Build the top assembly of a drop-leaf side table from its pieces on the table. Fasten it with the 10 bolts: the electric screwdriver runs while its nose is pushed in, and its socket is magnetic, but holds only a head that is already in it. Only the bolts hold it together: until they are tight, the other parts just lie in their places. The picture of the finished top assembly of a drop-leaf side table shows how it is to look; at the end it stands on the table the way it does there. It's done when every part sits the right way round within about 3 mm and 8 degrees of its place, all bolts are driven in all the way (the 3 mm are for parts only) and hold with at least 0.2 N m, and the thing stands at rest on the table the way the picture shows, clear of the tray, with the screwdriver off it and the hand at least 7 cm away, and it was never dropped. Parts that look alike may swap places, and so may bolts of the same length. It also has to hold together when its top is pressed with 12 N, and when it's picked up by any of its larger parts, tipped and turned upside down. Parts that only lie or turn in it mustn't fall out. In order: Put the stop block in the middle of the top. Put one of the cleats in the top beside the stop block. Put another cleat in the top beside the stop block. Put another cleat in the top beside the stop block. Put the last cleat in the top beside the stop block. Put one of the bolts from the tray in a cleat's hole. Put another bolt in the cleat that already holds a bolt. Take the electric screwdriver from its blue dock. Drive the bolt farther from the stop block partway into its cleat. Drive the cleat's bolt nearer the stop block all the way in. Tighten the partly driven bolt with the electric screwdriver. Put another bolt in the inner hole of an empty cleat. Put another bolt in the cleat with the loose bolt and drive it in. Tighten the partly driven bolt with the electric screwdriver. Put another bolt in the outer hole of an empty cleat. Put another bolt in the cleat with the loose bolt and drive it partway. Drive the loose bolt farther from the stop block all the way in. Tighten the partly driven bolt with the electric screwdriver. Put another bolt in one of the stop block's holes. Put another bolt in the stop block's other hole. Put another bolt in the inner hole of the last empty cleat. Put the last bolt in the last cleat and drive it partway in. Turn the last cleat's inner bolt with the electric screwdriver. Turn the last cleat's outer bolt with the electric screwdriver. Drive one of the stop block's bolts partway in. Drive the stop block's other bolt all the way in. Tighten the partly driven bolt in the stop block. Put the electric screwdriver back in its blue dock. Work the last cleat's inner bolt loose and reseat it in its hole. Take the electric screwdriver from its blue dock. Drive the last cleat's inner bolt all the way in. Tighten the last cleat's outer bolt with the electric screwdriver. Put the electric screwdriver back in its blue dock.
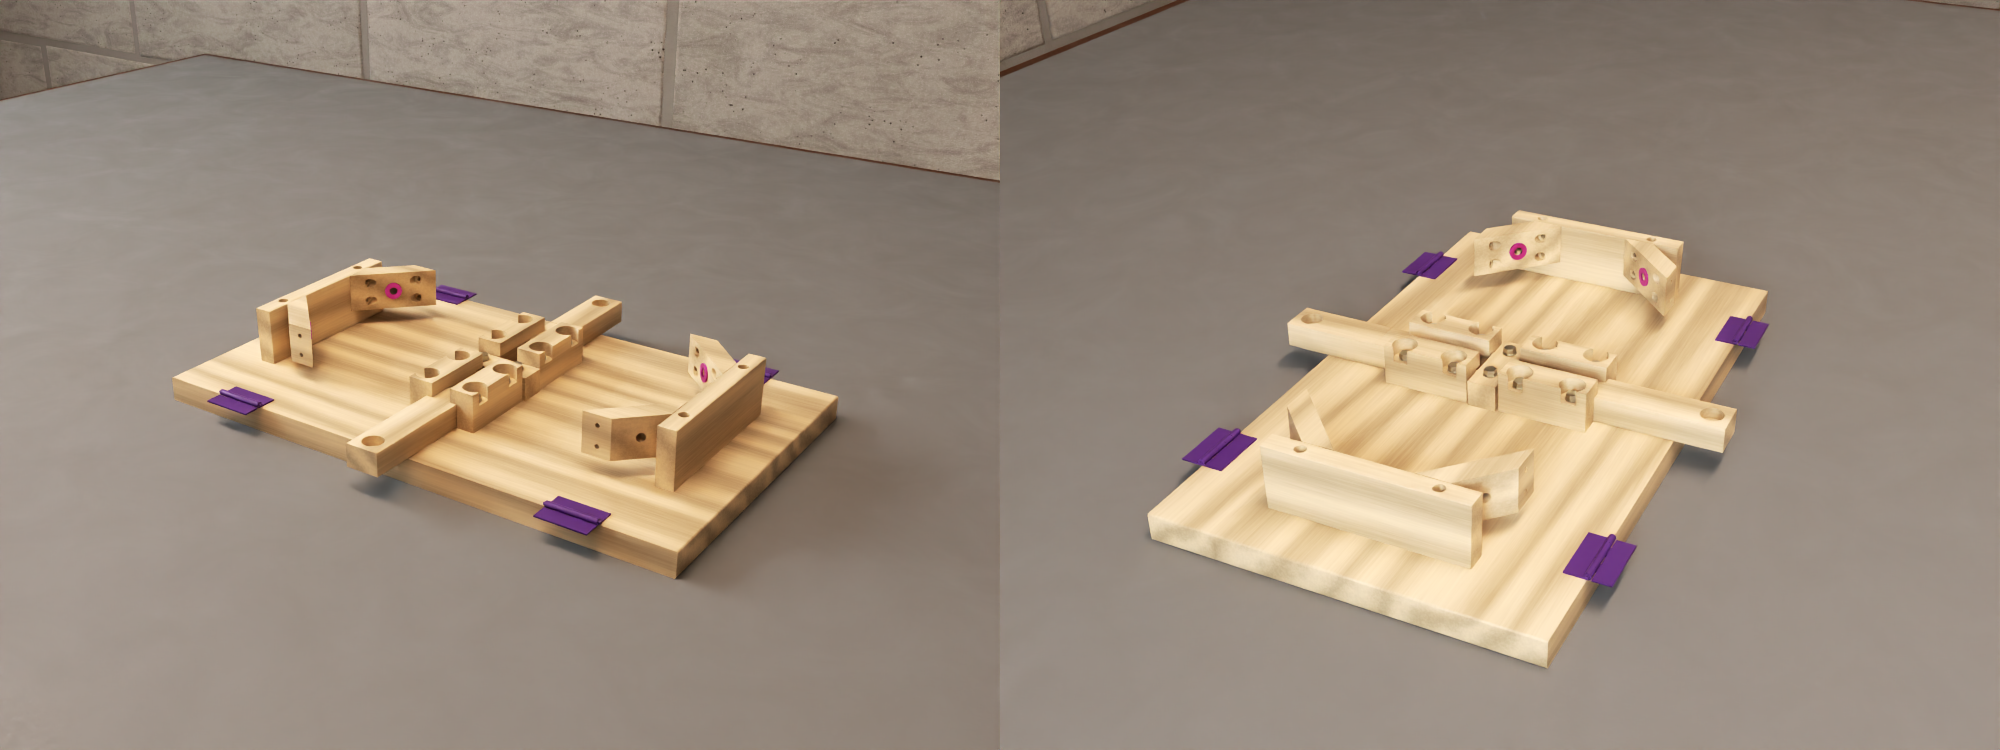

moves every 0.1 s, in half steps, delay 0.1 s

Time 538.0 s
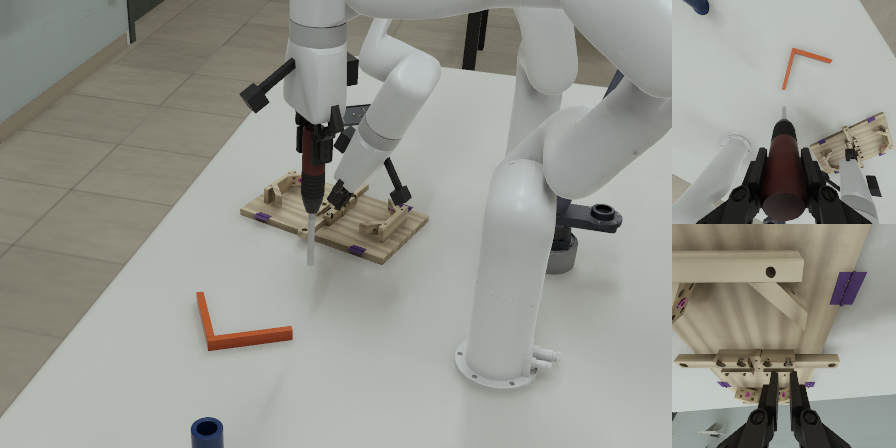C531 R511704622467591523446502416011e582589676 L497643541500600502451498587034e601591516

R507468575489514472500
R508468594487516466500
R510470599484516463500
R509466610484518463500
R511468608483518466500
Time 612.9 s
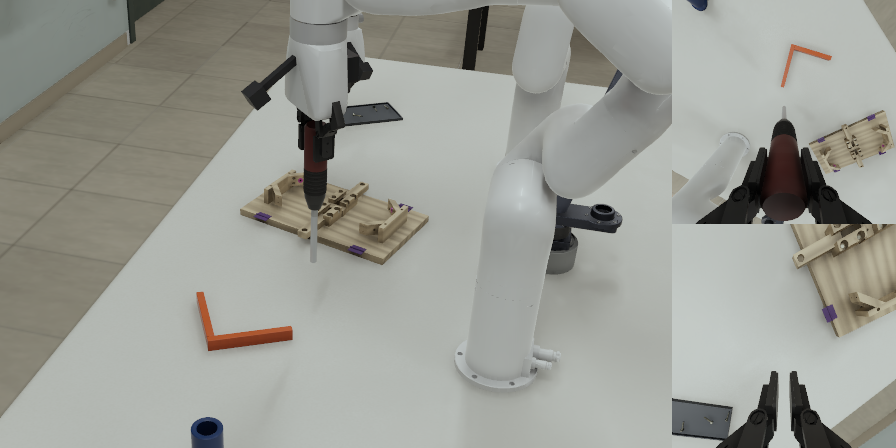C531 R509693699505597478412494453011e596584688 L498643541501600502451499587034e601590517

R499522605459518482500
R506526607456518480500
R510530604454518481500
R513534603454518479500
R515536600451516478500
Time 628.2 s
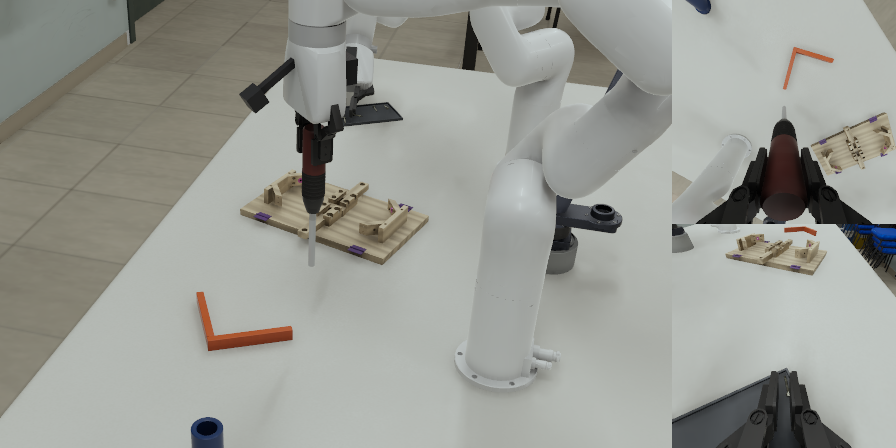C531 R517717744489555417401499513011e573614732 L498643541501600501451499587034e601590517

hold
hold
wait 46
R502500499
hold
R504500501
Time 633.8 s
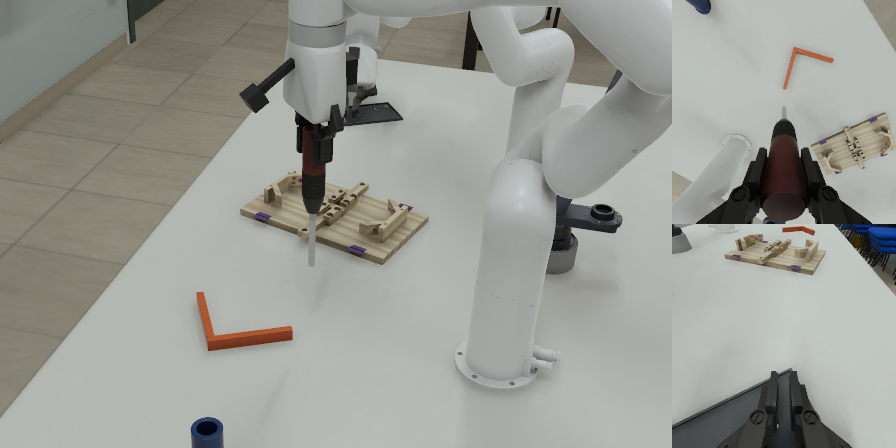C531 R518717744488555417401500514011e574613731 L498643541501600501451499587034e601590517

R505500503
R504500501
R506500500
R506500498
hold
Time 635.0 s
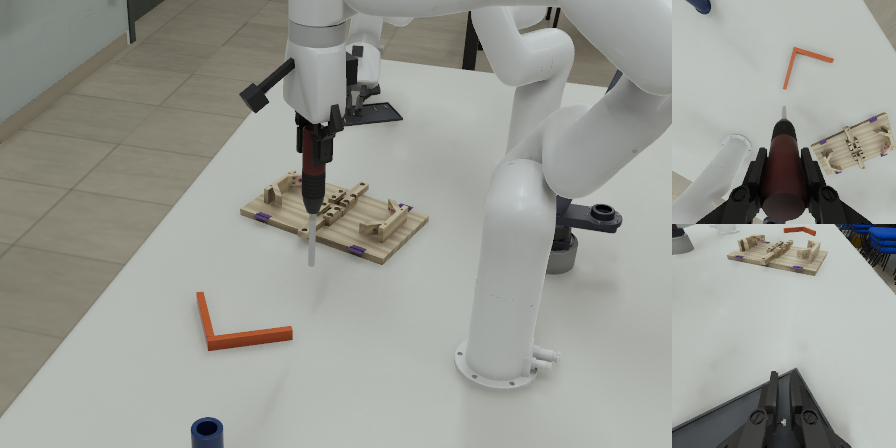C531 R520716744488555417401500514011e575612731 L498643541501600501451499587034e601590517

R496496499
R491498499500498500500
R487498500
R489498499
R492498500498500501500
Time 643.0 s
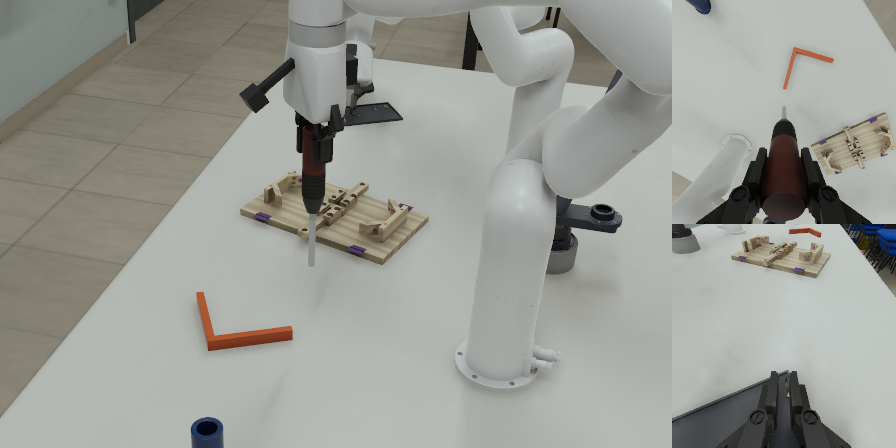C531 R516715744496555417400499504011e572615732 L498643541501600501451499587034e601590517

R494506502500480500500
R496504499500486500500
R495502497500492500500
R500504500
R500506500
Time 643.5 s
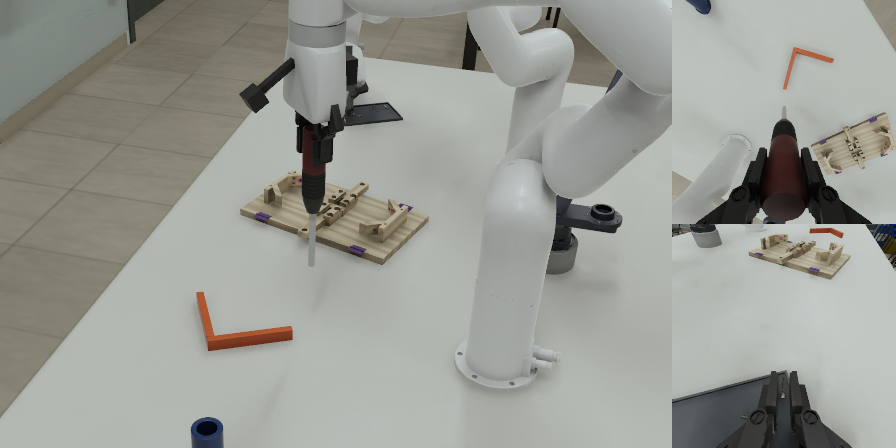C531 R515716744505555417400499494011e569619733 L498643541501600501451499587034e601590517

R500506500
R500504500
hold
R502502499500502500500
R504502499500506500500
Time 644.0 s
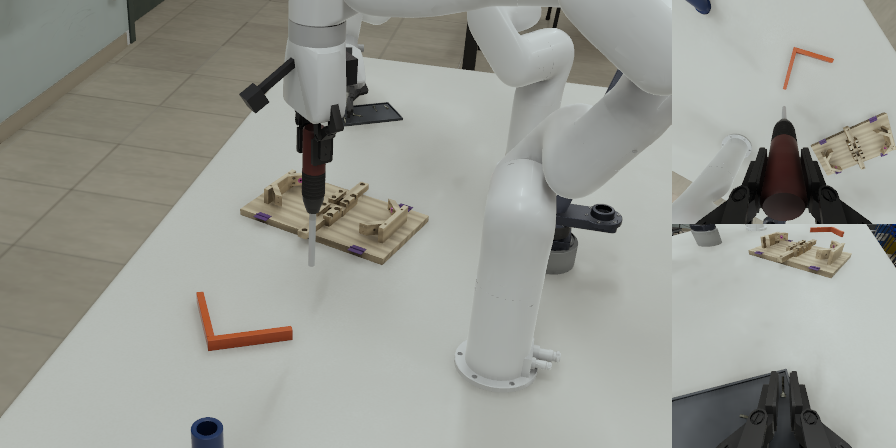C531 R515717744504555417400499495011e569619733 L498643541501600501451499587034e601590517

R506500500500508500500
R506500500500508500500
R506500500500506500500
R506500500500506500500
R506500500500508500500
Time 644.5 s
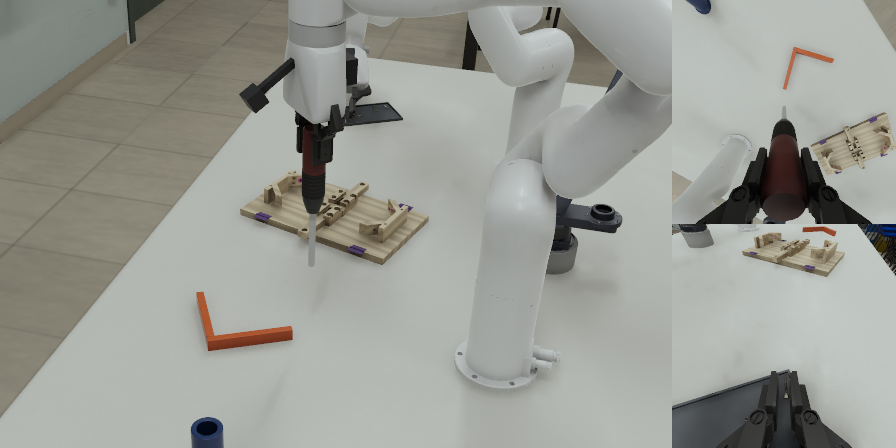C531 R517717744499555417400499500011e571617733 L498643541501600501451499587034e601590517

R504500499500508500500
R503498501500506500500
R504498501500506500500
R506500500500508500500
R504500499500508500500
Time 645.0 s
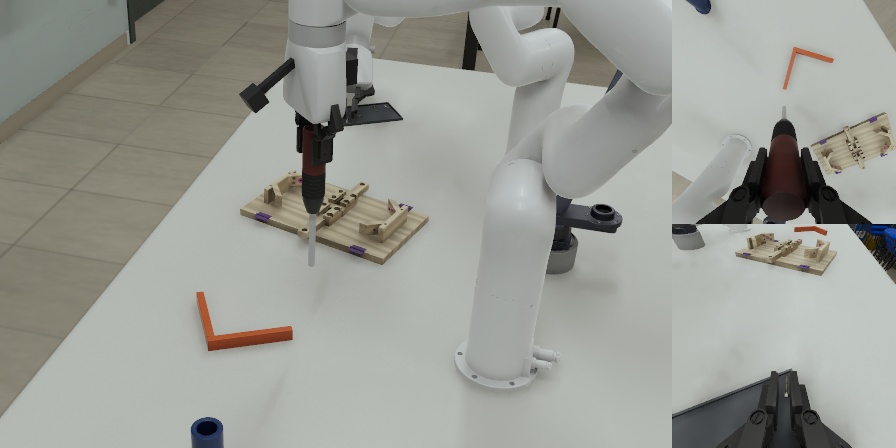C531 R518717743494555417400500507011e572615732 L498643541501600501451499587034e601590517

R504500501500508500500
R506500500500508500500
R508500500500508500500
R504500499500508500500
R504500499500506500500
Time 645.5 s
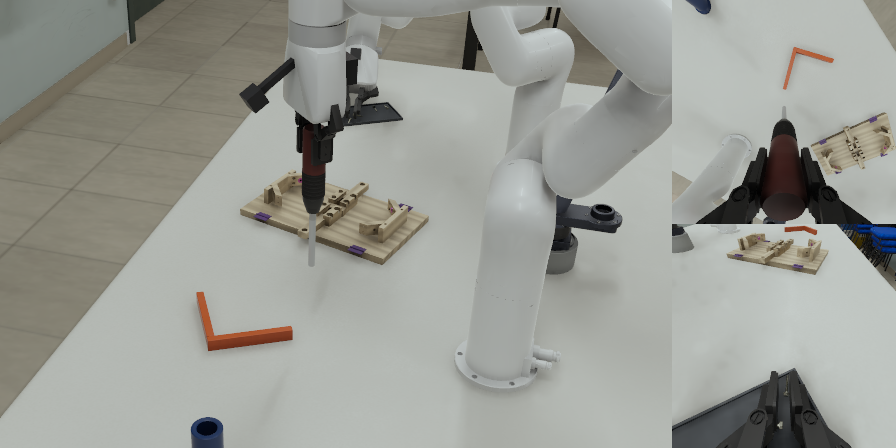C531 R519717743488555417401500515011e574613731 L498643541501600501451499587034e601590517

R504500499500506500500
R504500499500506500500
hold
R502498499
R500494500
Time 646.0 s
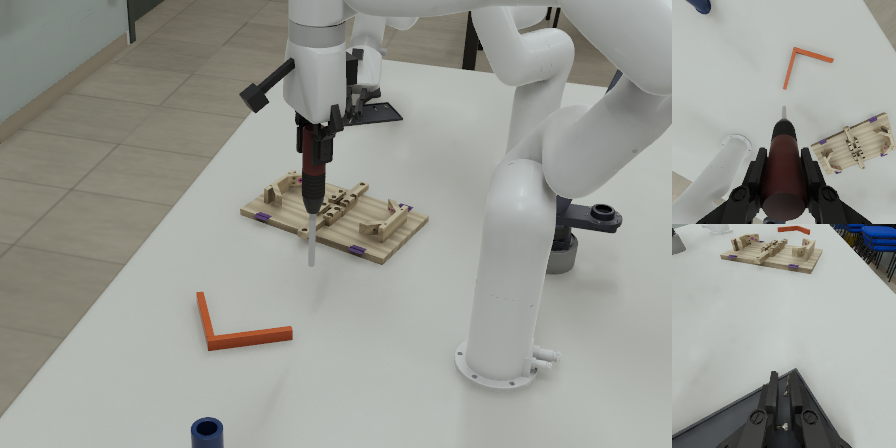C531 R520717743485555418402500518011e575611731 L498643541501600501451499587034e601590517

R500492500
R500490500
R498490501
R498492501
R497496499
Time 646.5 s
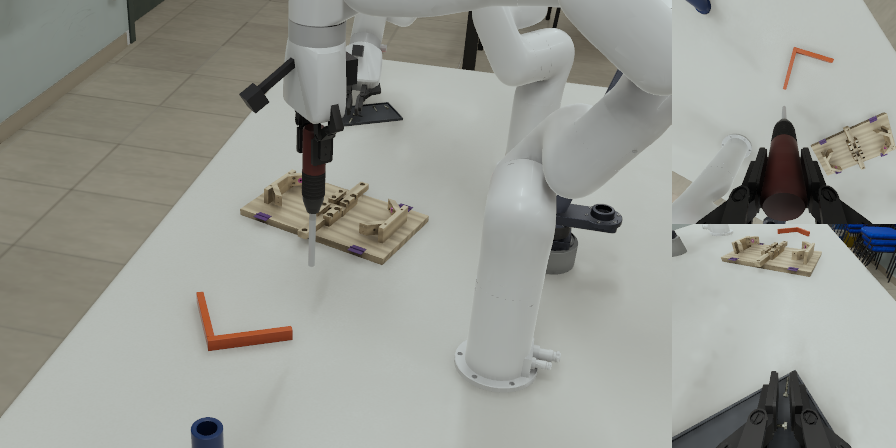C531 R520715743485555418402500518011e576610730 L498643541501600501451499587034e601590517

R494498500500498500500
R492500500
R490498501500496500500
R490498501500496500500
R490498501
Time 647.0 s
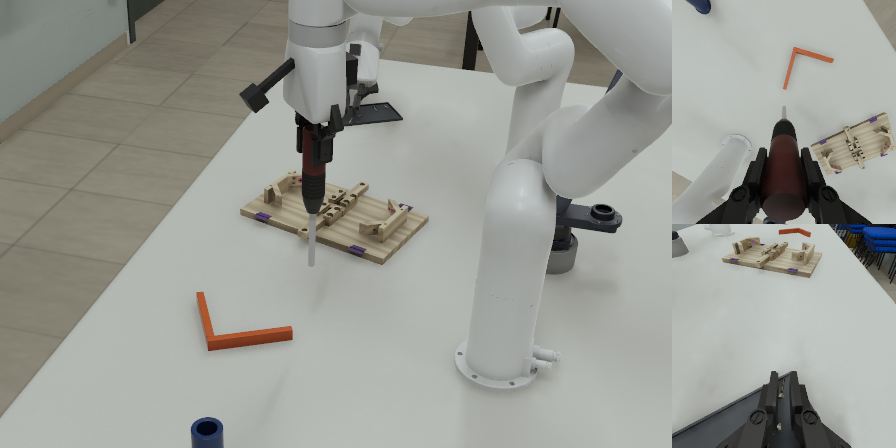C531 R517714743487555417401500515011e575611731 L498643541501600501451499587034e601590517

R494502502500498500500
hold
hold
hold
hold
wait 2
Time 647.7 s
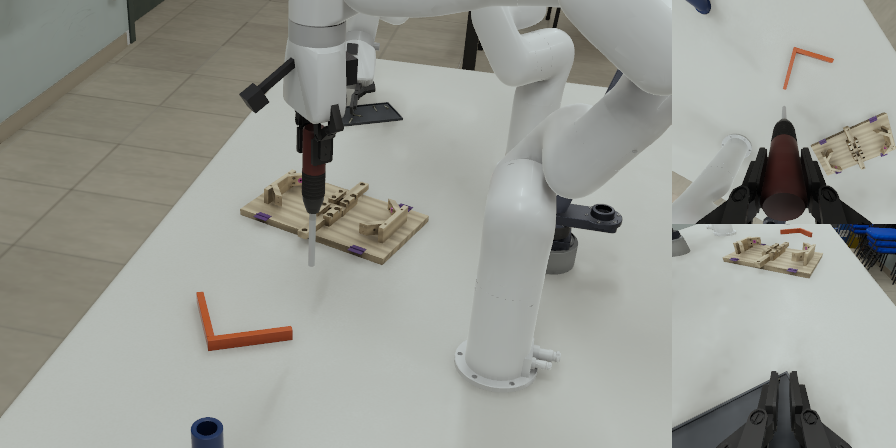C531 R517715744488555417401500515011e574612731 L498643541501600501451499587034e601590517

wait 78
R502500499500504500500
R504500499500508500500
R508502498500516500500
R510500497500524500500
R511500496500522500500
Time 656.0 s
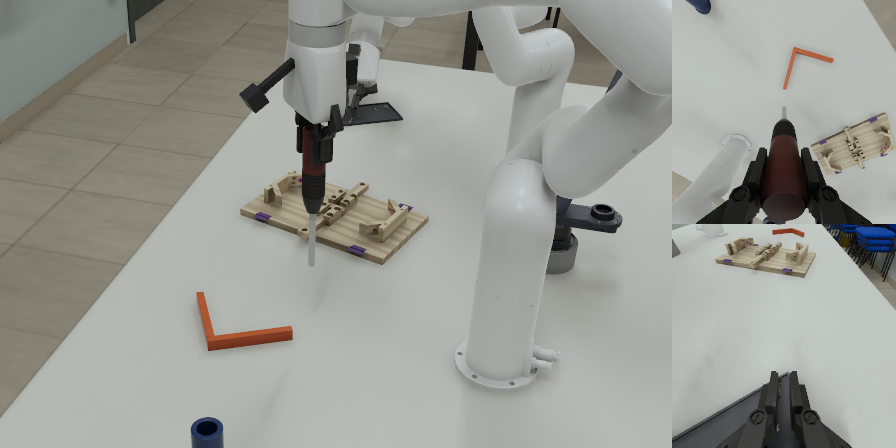C531 R518715743479555419403500525011e577609730 L498643541501600501451499587034e601590517

R508500498500514500500
R503500497500506500500
hold
hold
hold
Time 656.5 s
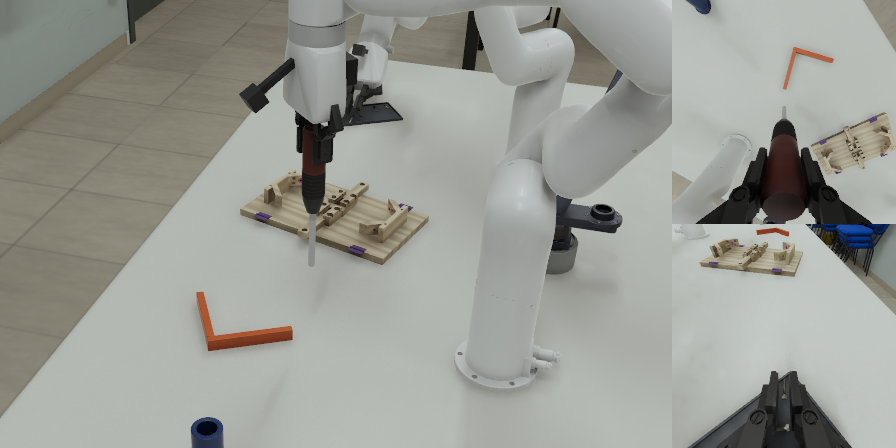C531 R519715743474555421405500531011e578607728 L498643541501600501451499587034e601590517

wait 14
R498504501500502500500
R498510501
R500516500500502500500
R500516500
R500512500500502500500e491504499
R499508498
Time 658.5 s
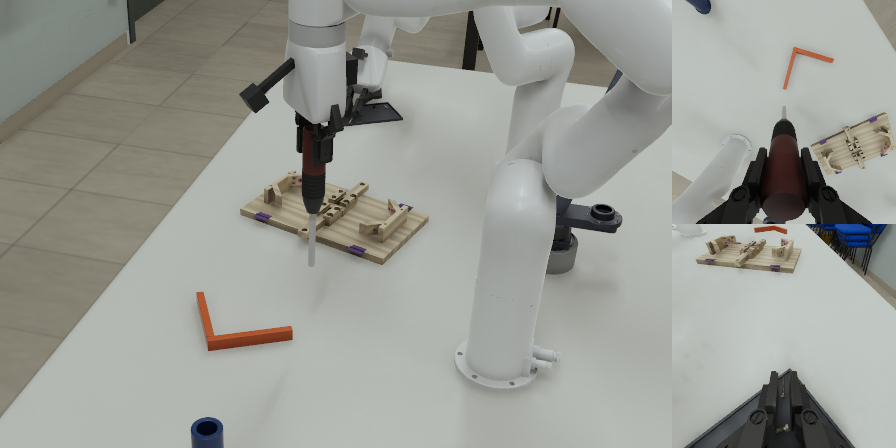C531 R519718743473555421405500533011e577608729 L498643541501600501451499587034e601590517

hold
hold
hold
R500500500500500500489
hold
hold
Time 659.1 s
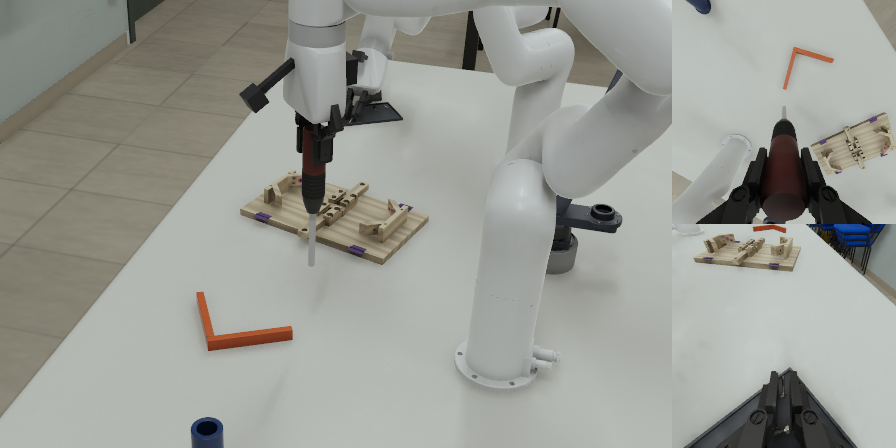C531 R519718743472555421406500533007e577608729 L498643541501600501451499587034e601590517

hold
hold
hold
hold
hold
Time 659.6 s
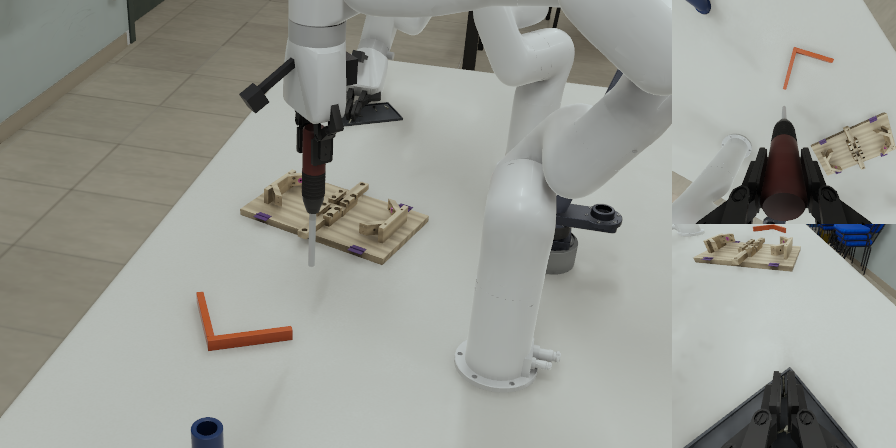C531 R519718743472555421406500533006e577608729 L498643541501600501451499587034e601590517

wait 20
R500494500
R500486500
R498468501
R499456498
R498452492501502497500
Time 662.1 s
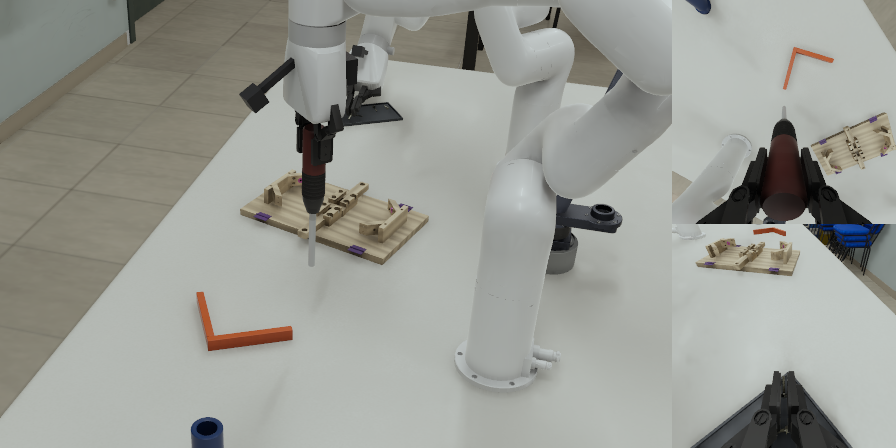C531 R519712743472555421406500533006e579605727 L498643541501600501451499587034e601590517

R498460480501504489500
R494466460502508479500
R492472442504512467500
R491474417509518455500
R486470402511522448500
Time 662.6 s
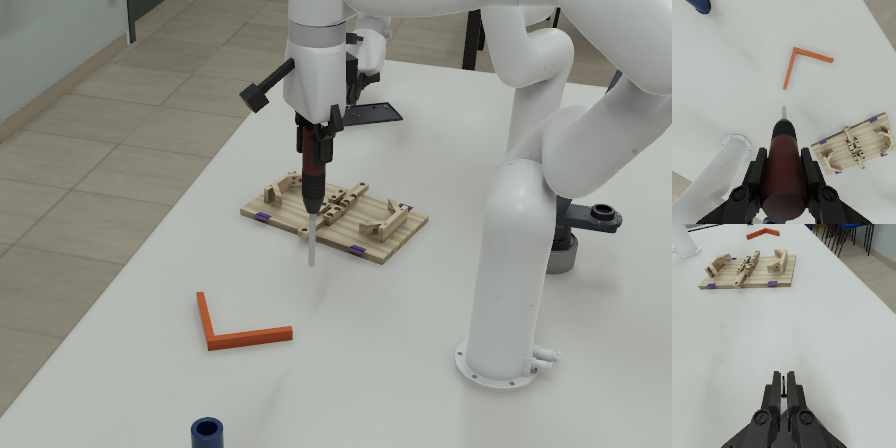C531 R517704731478563425411520542006e582596714 L498643541501600501451499587034e601590517

R485470393514526445500
R487474393516530445500
R485478393517532447500
R484480388519532446500
R484486388521534447500
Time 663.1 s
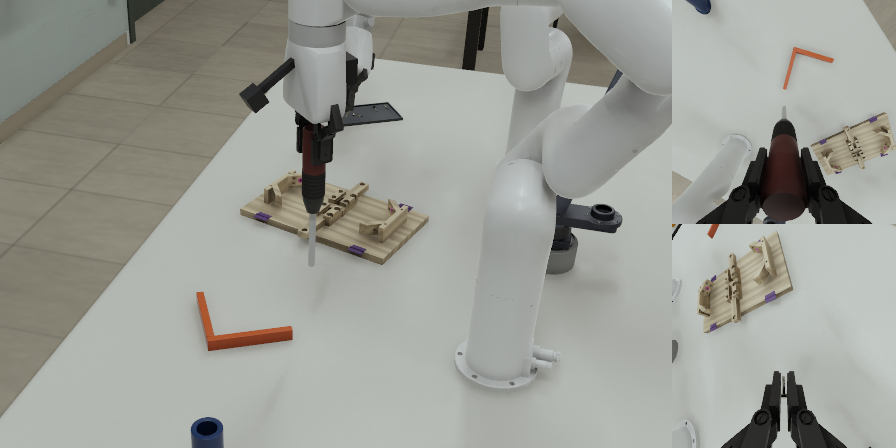C531 R513697700498580440448550569006e590587696 L498643541501600501451499587034e601590517

R484488388522536449500
R485492392522538451500
R484496388525538452500
R480502391529538453500
R483508392530540455500
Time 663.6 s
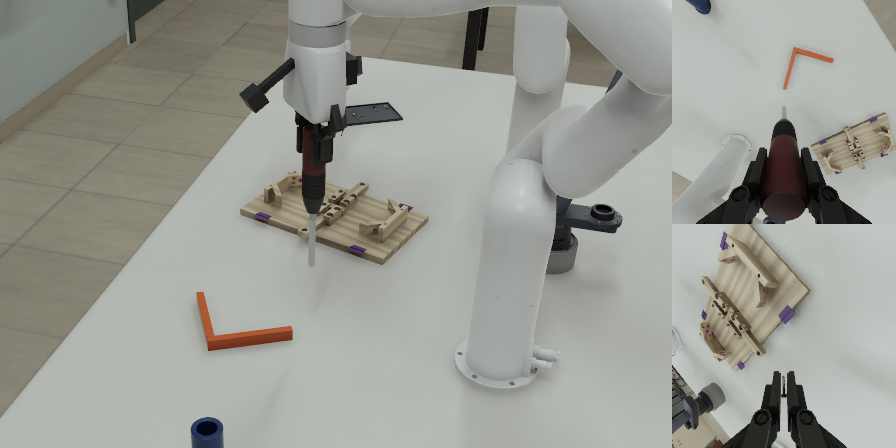C531 R508697672517589457497544590006e589586688 L498643541501600501451499587034e601590517

R484512390531540459500
R482512390532540461500
R483514392534540462500
R485514398533538466500
R488516407531534471500
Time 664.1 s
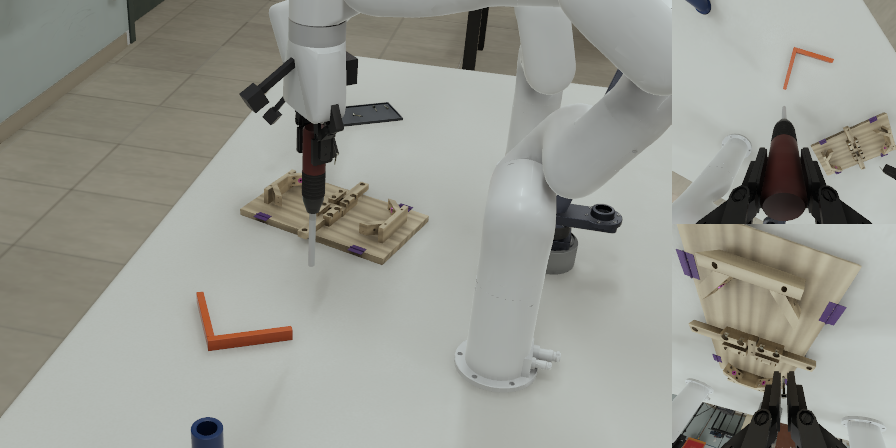C531 R504700644535590474539511591006e575592682 L498643541501600501451499587034e601590517

R489518426526528477500
R491520451518520484500
R495522470512512490500
R499526490
R501526497
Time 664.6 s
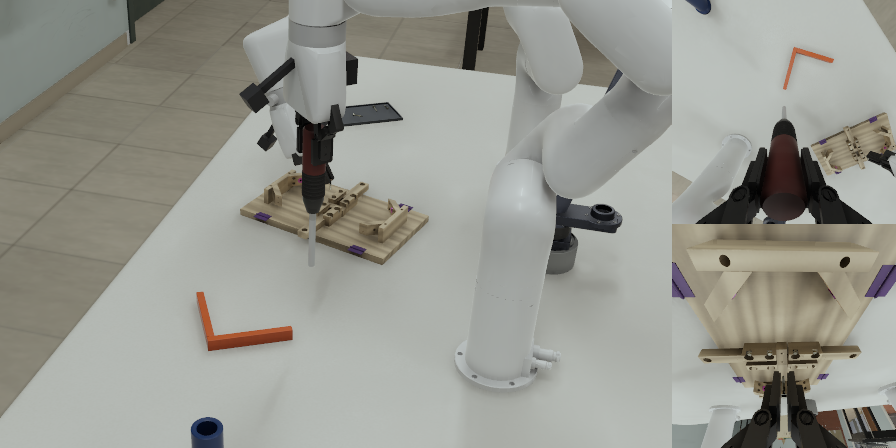C531 R502705635542588480551495586006e565599677 L498643541501600501451499587034e601590517

R501522502
R499512503
hold
hold
hold
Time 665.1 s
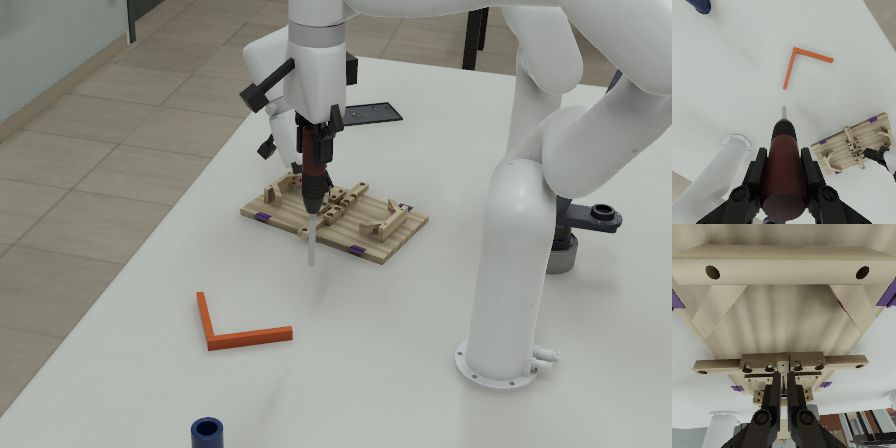C531 R502708635542589480551495586006e564599677 L498643541501600501451499587034e601590517

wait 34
R500502500
hold
R501508497
R499512498
R502514499
R498510501
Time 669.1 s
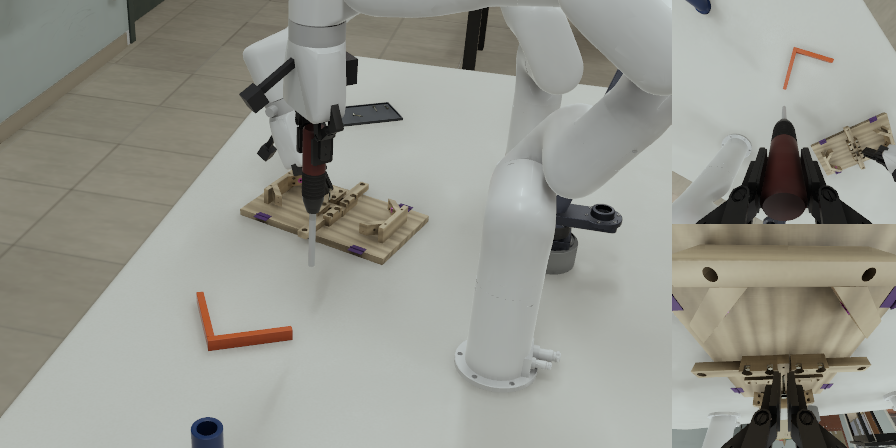C531 R502710634542588480551495586006e563600677 L498643541501600501451499587034e601590517

R498508501
R499510503
R501508502
R501506502
R502504499
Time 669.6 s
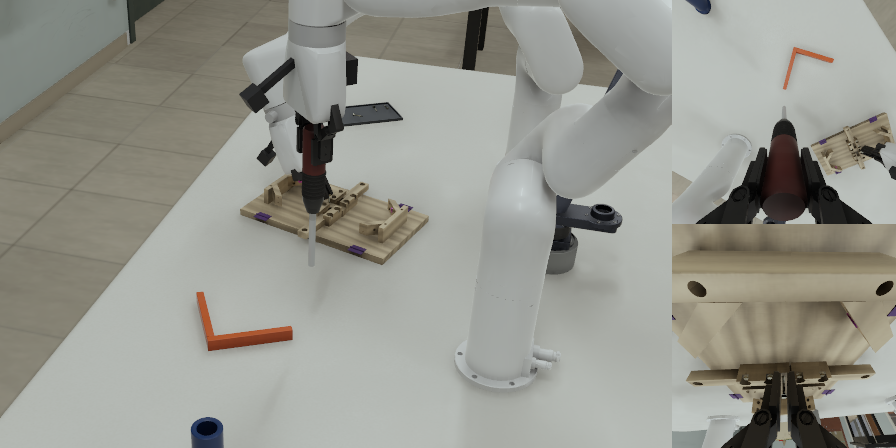C531 R502712635542588480551495586006e562601677 L498643541501600501451499587034e601590517

R503506501
R500500500
hold
R499502498
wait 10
R502502499501500496500
R502502499502500493500
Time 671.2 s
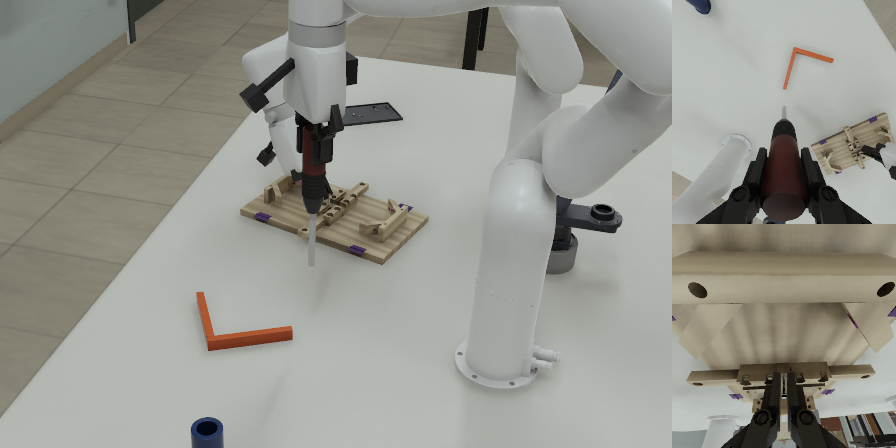C531 R502712635542588480551495586006e562601677 L498643541501600501451499587034e601590517

R500502500
hold
R498502501
R500504500
R500504500499500503500
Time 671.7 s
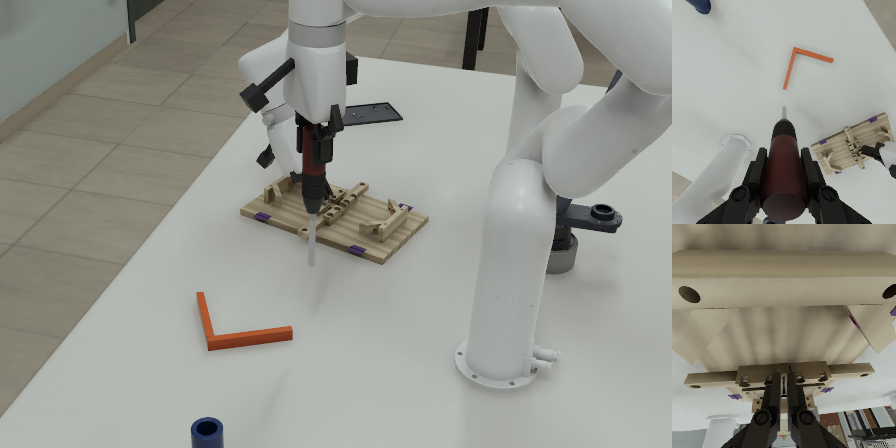C531 R502713635545587481550493586006e560602676 L498643541501600501451499587034e601590517

R502502499499500504500
R502500499499502504500
hold
R500502500499500503500
hold
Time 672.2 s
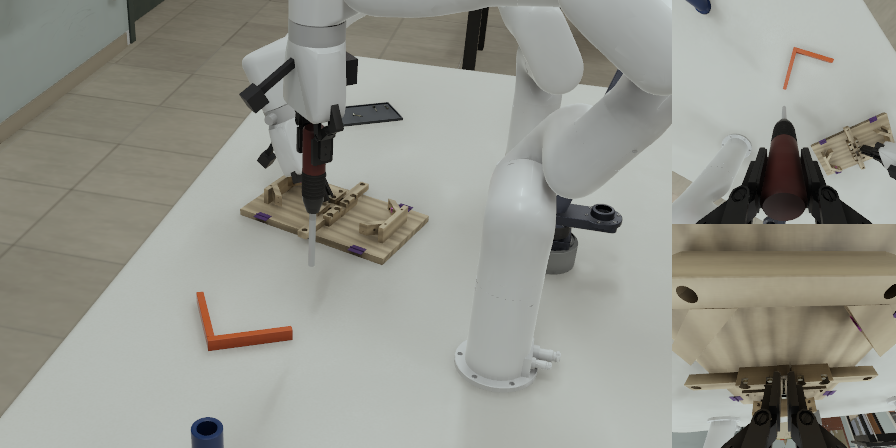C531 R502713635542588480551495586006e562601677 L498643541501600501451499587034e601590517

hold
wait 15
R502500499502500499500
R501500502506500498500
R501500502509500495500
R501500502507500496500
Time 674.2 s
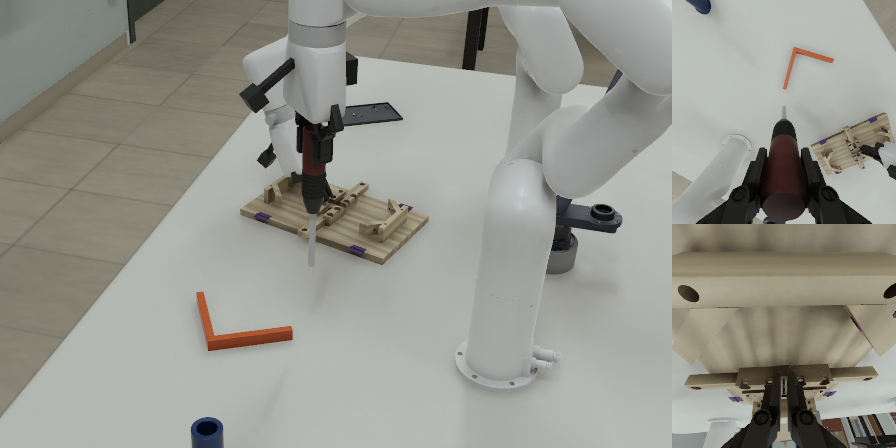C531 R502713635543589482551493586006e561602676 L498643541501600501451499587034e601590517

hold
hold
hold
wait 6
R501500496501500497500
hold
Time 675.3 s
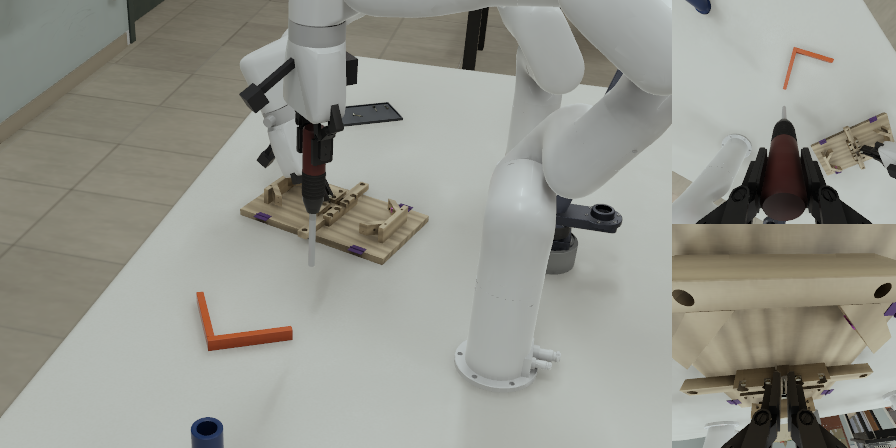C531 R502713635544588484551490585006e561602675 L498643541501600501451499587034e601590517

hold
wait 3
R500502500
hold
hold
hold
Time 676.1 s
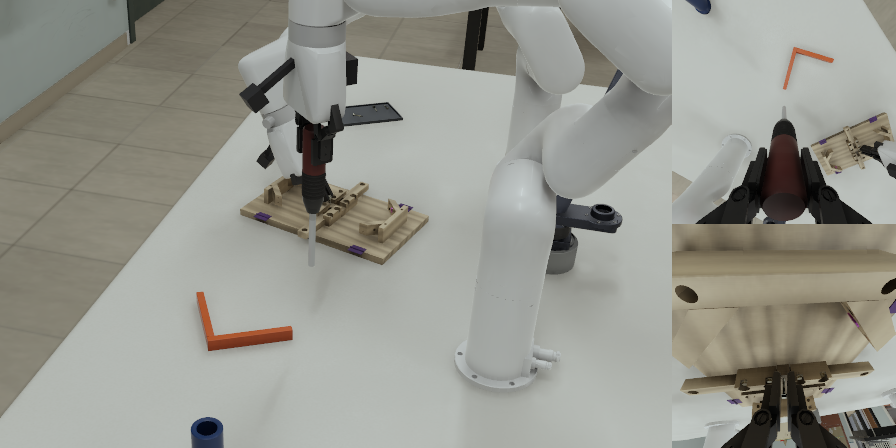C531 R502713634545588484551489585006e560603675 L498643541501600501451499587034e601590517

hold
R500502500503500501500
hold
R500502500503500501500
hold
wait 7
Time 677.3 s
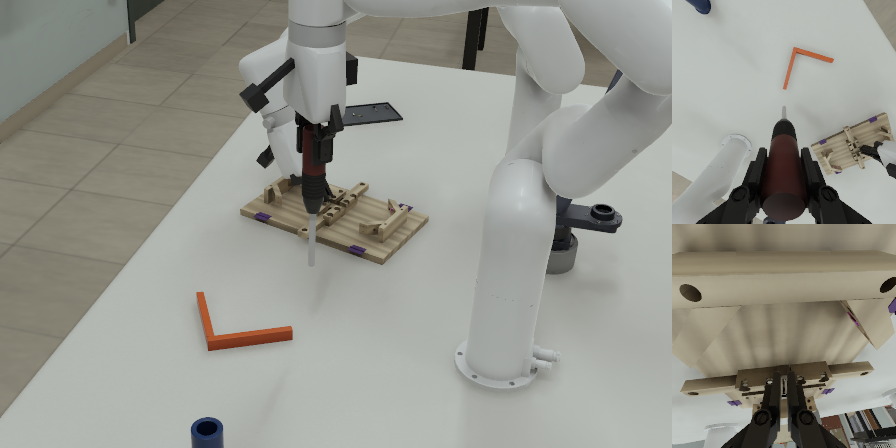C531 R502713634544589486551488585006e561602675 L498643541501600501451499587034e601590517

R503502501500500500514
R503502501500500500505
hold
R499502498
hold
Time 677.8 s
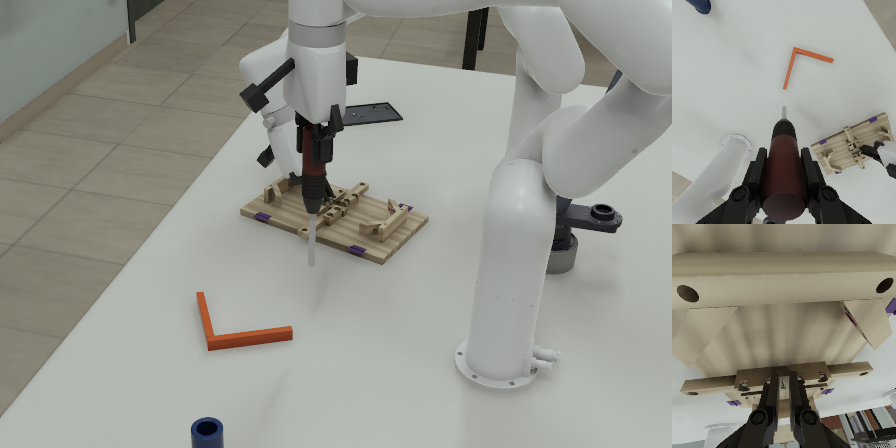C531 R502713635544589486551488585011e561602675 L498643541501600501451499587034e601590517

hold
hold
hold
hold
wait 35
R502498499
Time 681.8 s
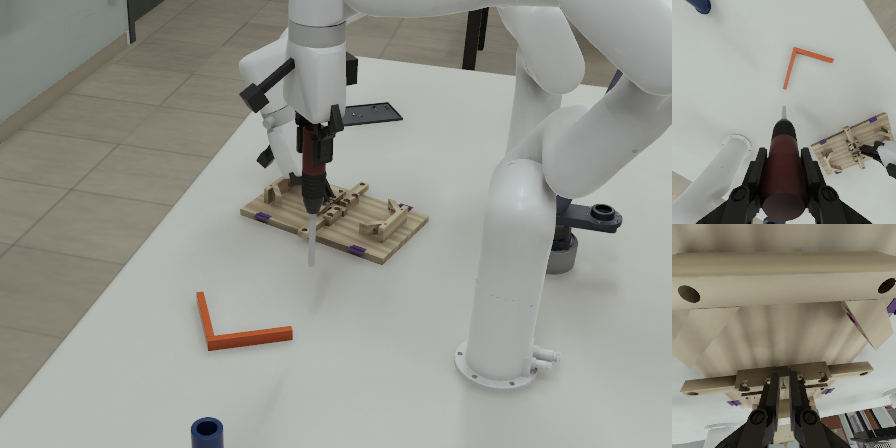C531 R502713634544589486551488585011e561602675 L498643541501600501451499587034e601590517

R502494499
R502482499
R500470500
R498464507499496503500
R503470518494492502500
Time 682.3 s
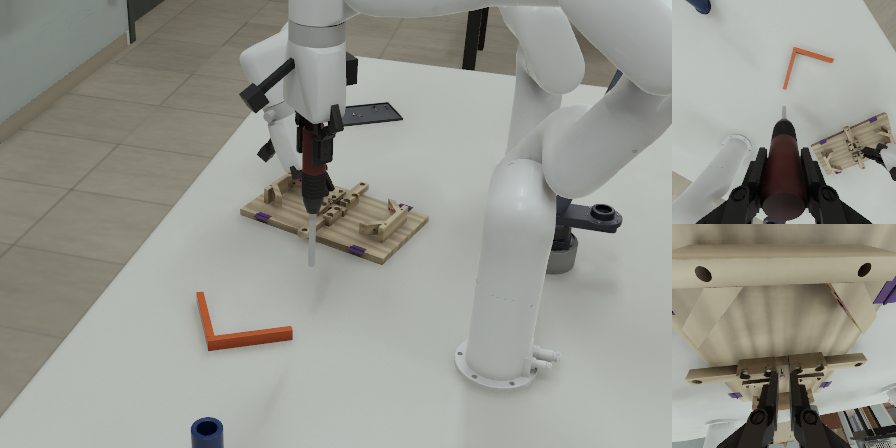C531 R502708635544589486550489586011e563600675 L498643541501600501451499587034e601590517

R507476536487484504500
R512480559477476507500
R514478579468466510500
R519478595462460514500
R524478602459456517500
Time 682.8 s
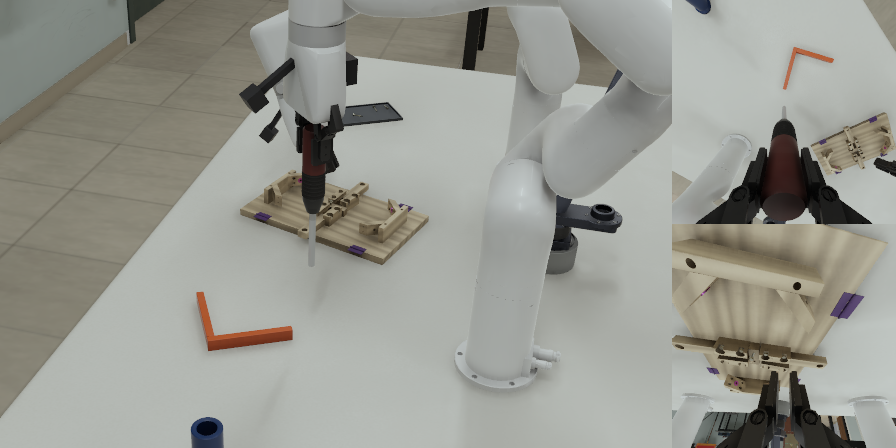C531 R506702651541588477528512595011e571594683 L498643541501600501451499587034e601590517

R525478605460454519500
R528482602460454519500
R527484600459454521500
R527488605459456523500
R525490607460456525500
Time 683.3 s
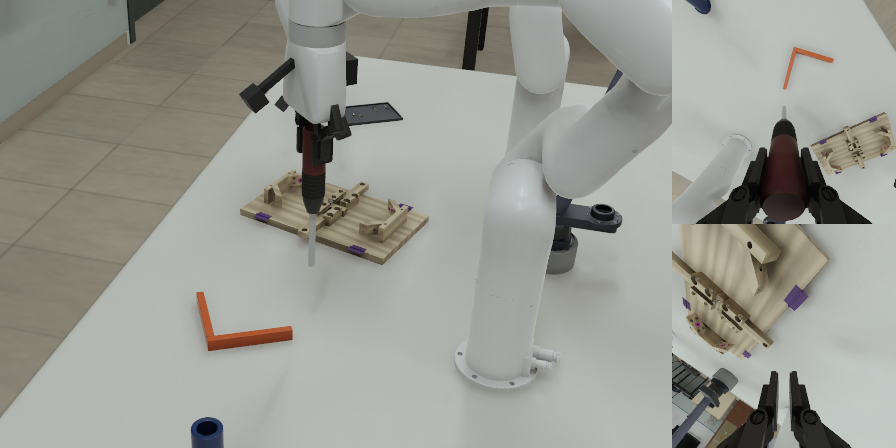C531 R514697680536584460479550584011e581589691 L498643541501600501451499587034e601590517

R523492608460456527500
R524496610459456530500
R525502612460456532500
R524508604462458533500
R521510607463460535500
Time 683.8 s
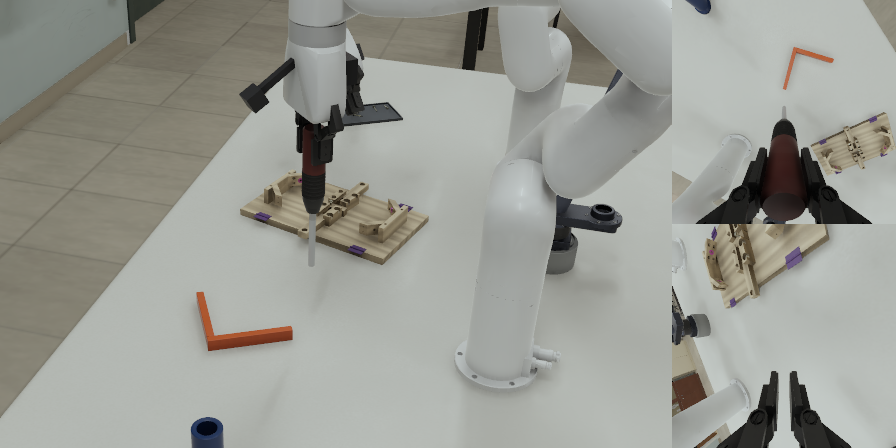C531 R519697705532578446440561552011e581591701 L498643541501600501451499587034e601590517

R523510608463460535500
R523510606463462537500
R525514607462462539500
R528518609463464541500
R525522605465466541500
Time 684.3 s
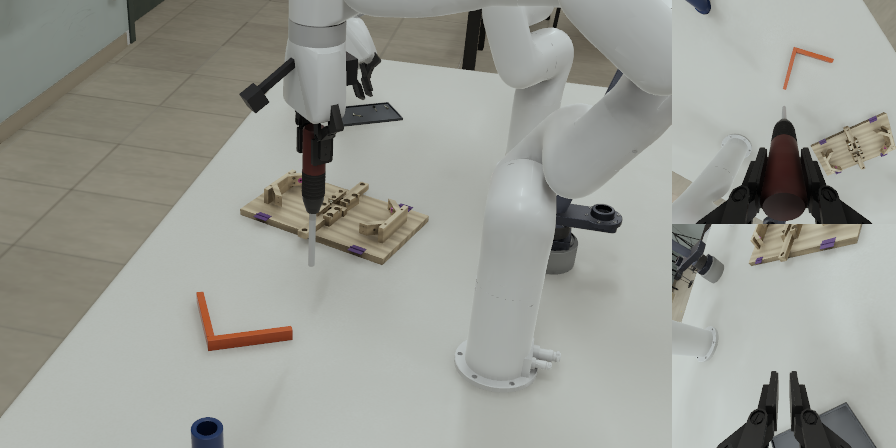C531 R526700733528568432411544507011e577600718 L498643541501600501451499587034e601590517

R523526606467468542500
R522528604467470542500
R520526590470474539500
R516524572475478533500
R512524551482484524500
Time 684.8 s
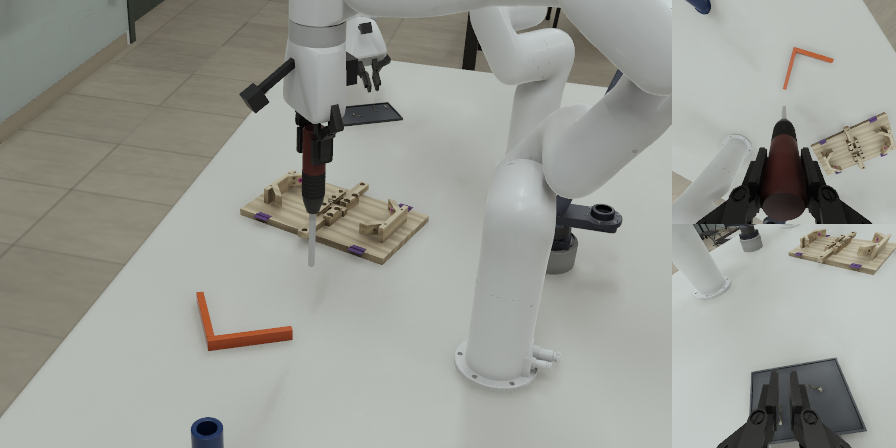C531 R532707759524557421403505475011e576619738 L498643541501600501451499587034e601590517

R505524530490490514500
R503528516494494506500
R501530504
R500526500
R499516498
